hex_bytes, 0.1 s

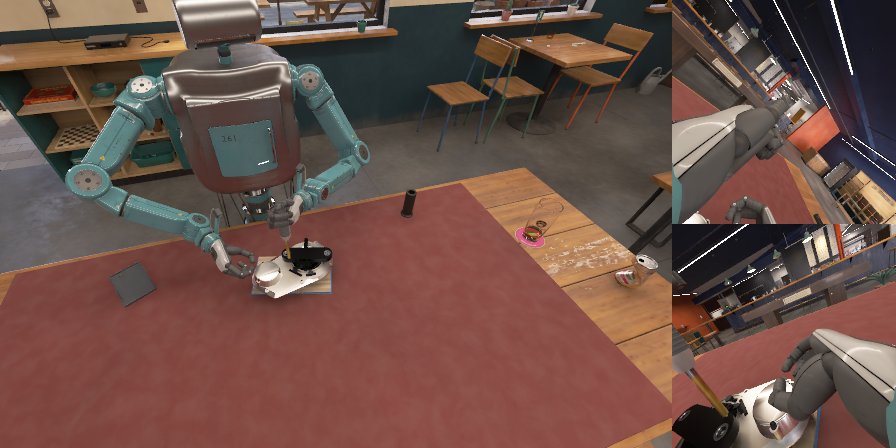R -234 745 562, 91 41 2, 5 -4 -100, 5, tips 18 33 107, 18 61 108, 7 44 74. L -199 566 587, -92 -12 -36, -38 10 92, 0, tips 66 -95 80, 22 -42 76, 5 -42 75. Base. Camera 850, 0 71 70, 100 -1 0

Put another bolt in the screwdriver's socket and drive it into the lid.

800800800800800800F2C800800800800800800800800800800800800800800800FFF800800800800800800800800800800800800
